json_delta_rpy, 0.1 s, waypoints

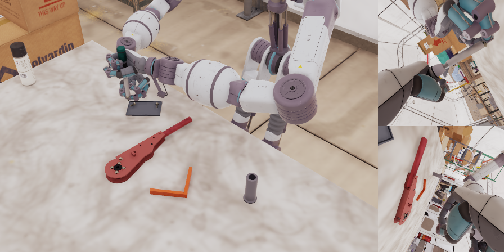R 585 -212 953, 91 37 -20, -37 93 2, 0, tips 26 49 134, 27 67 136, 9 55 78. L 656 -240 1111, 88 -48 -1, 48 88 -8, 0, tips 47 -77 128, 30 -51 80, 8 -50 80. Base. Camera 1337 900 1970, -52 -54 -66, -70 71 -3

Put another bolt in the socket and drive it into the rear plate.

{"right": {"position": {"x": 0.7, "y": 0.3, "z": 1.2}, "rotation": {"roll": -0.1, "pitch": 0.1, "yaw": 0.0}, "thumb": {"thumb_x": -1.8, "thumb_y": 17.9, "thumb_z": -10.0}, "index": {"index_x": 4.9, "index_y": -21.1, "index_z": -16.4}, "middle": {"middle_x": 0.0, "middle_y": 0.0, "middle_z": -0.1}}, "left": {"position": {"x": -2.0, "y": 0.3, "z": 8.8}, "rotation": {"roll": 0.0, "pitch": 0.0, "yaw": 0.4}, "thumb": {"thumb_x": -1.3, "thumb_y": -2.8, "thumb_z": -1.9}, "index": {"index_x": 1.2, "index_y": -7.4, "index_z": -5.9}, "middle": {"middle_x": 0.1, "middle_y": -0.6, "middle_z": -0.6}}, "base": {"forward": 0.0, "left": 0.4, "turn_left": 0.0}}
